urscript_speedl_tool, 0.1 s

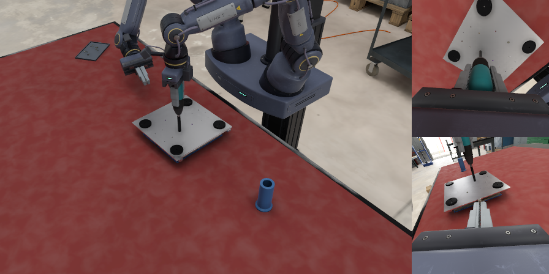R -211 778 1165, 42 23 -88, -91 11 -41, 2. L -81 698 950, 0 100 0, 30 0 95, 35. Base. Camera 872, 0 67 74, 100 0 0

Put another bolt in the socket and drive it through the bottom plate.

speedl(in_tool([0.014, 0.004, 0.026, 0.01, 0.16, -0.27]), a=5) # right
rq_move(255) # right
speedl(in_tool([0.000, 0.000, 0.000, 0.00, 0.00, 0.00]), a=5) # left
rq_move(252) # left
set_base([0.000, 0.000, 0.00])
